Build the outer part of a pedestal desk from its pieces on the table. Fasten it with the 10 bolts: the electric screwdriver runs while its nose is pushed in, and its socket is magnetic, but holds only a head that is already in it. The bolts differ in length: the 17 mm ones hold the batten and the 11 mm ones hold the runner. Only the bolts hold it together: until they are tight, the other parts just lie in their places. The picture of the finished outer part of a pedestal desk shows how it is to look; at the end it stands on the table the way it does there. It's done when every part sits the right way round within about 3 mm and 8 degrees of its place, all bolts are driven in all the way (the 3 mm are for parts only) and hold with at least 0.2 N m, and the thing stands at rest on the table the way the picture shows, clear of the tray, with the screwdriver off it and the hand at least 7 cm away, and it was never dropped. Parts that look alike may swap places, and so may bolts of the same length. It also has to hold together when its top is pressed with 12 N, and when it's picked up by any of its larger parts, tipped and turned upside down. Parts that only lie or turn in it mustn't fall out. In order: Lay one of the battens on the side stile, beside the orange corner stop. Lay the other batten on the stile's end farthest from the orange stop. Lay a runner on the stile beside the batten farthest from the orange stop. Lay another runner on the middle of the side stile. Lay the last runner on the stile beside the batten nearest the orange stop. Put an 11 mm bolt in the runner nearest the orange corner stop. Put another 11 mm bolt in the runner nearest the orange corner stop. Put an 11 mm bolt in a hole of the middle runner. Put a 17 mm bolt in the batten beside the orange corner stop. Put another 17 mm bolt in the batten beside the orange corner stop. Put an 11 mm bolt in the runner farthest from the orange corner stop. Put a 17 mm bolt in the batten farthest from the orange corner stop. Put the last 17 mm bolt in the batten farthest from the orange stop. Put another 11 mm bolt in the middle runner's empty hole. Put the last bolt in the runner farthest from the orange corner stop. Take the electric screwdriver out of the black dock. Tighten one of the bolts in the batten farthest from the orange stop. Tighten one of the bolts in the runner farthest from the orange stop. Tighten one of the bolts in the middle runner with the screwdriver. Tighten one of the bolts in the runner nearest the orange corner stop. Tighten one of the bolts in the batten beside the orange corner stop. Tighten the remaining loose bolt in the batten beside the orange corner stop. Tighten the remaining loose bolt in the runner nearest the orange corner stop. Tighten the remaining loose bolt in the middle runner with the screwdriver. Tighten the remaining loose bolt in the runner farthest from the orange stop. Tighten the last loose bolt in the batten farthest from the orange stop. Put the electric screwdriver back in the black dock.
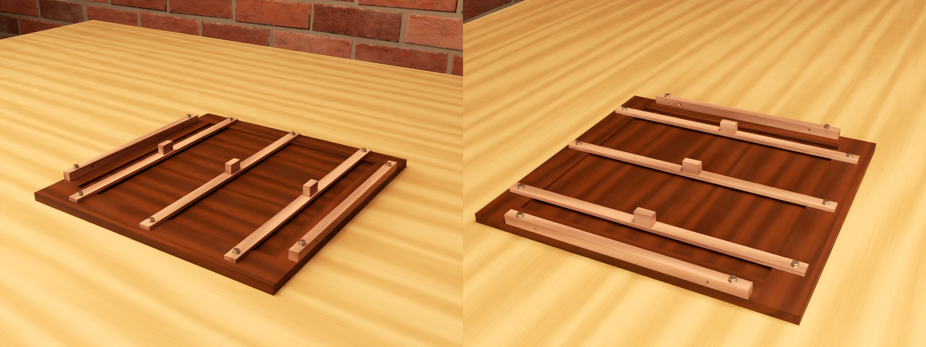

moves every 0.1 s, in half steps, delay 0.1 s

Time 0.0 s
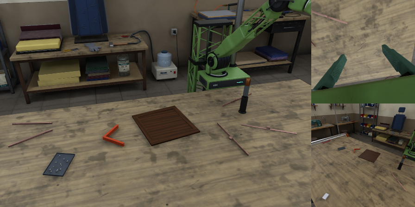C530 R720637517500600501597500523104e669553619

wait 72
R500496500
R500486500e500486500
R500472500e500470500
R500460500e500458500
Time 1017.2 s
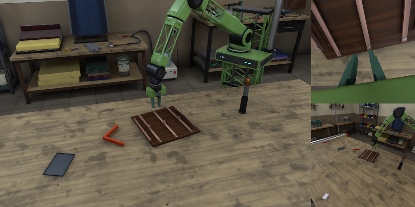C530 R494710597501600500410501456030e545551641

R419500459
R434500467
R455500476
R475502487
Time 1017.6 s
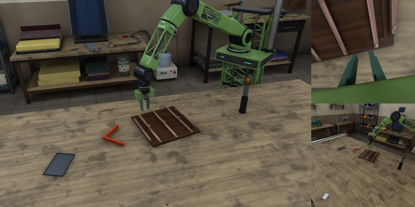C530 R478710589501600500410501456030e539562640

R489500494
hold
hold
hold
hold
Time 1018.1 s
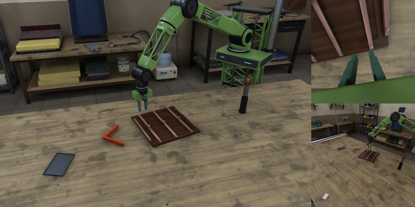C530 R476710588501600500410500456030e537564640

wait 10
R503500495
R508500485
R516500467
R526502451
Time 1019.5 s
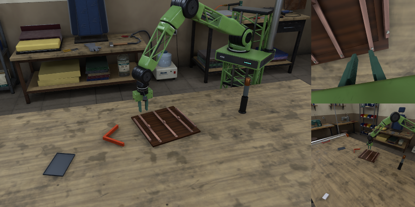C530 R477710586500600499410500456030e538564639

R534502436
R539500423
R541500419
R541500419
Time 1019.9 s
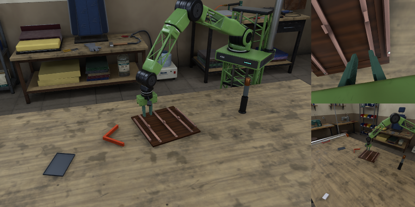C530 R485710571500600500410500456030e543567631

R541500419
R542498418
R542500418
R539502418
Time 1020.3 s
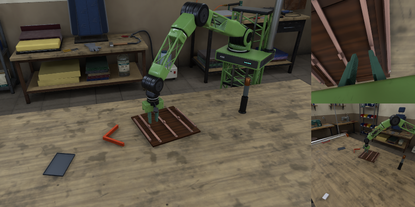C530 R493710554500600500410500456030e551572622

R538502422
R534502430
R528500447
R516500464500502500500
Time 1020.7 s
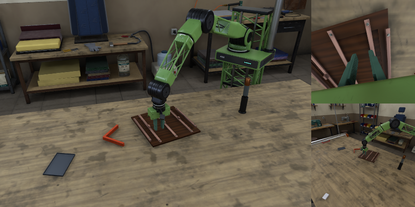C530 R501711538500600500410500456030e557579613

R508498479
hold
hold
hold
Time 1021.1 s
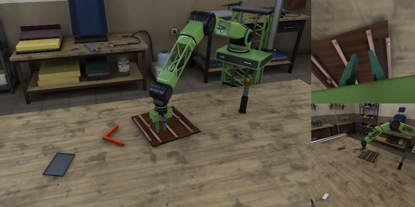C530 R503710534500600500410500457030e559581610

hold
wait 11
R501500502
R510502505
R523502511
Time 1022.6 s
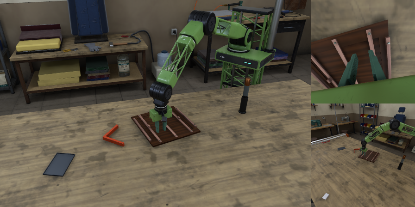C530 R503710535500600500410500457030e559581610

R545500521
R563498530
R578496538
R585498542
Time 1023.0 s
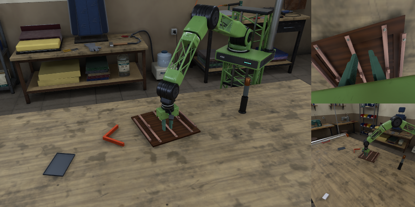C530 R513711540500600500410500457030e563574611

R589500544
R588502543
R584502541
R576498537
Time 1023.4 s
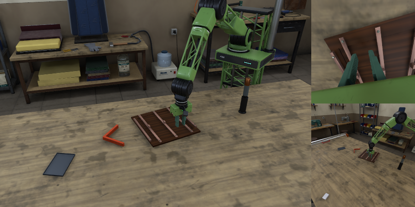C530 R532711549500600500410500457030e572561612

R555498529
R537500518
R518502508
hold
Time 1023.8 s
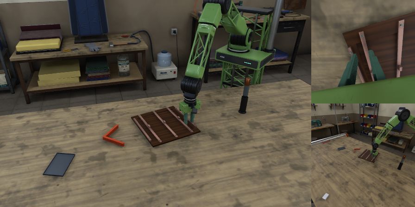C530 R543711554500600500410500457030e578554612

hold
R500500500
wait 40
R500496500
R500486500
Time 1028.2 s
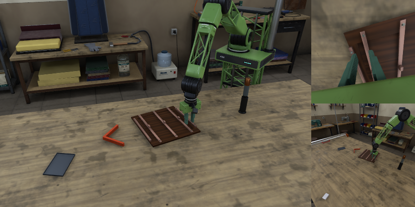C530 R543711554500600500410500457030e578554612

R500470500500500500506
R500448500
R501428502500500500522
R501410502
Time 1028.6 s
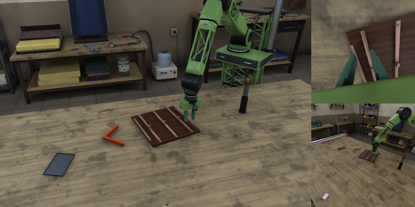C530 R543704554500600500410500457036e580549614

R500400500500500500528
R499392498
R500392500500500500530
R500398500
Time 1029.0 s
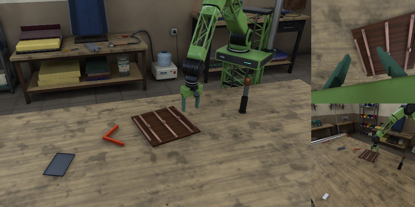C530 R543683554500600500410500457078e584536622

R499414498502500499514
R499438498
R500464500500500500500
R500484500
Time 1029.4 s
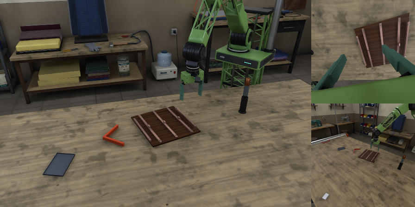C530 R543665554501600500410500457104e588526628

hold
hold
hold
hold
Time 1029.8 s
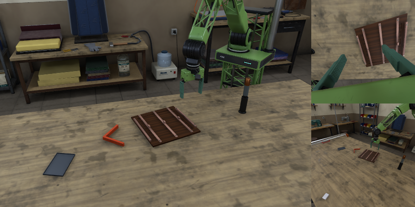C530 R543663554500600500410500457104e589525629

hold
hold
hold
hold
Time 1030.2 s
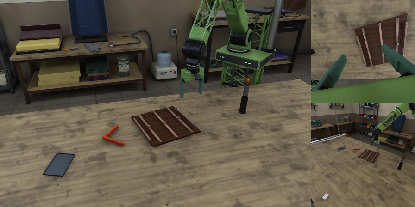C530 R543663554500600500410500457104e589525629

hold
hold
hold
hold
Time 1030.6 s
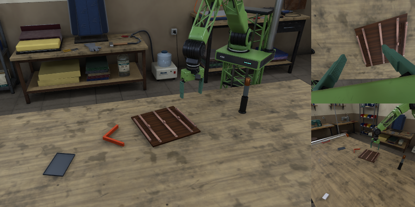C530 R543663554500600500410500457104e589525629

done
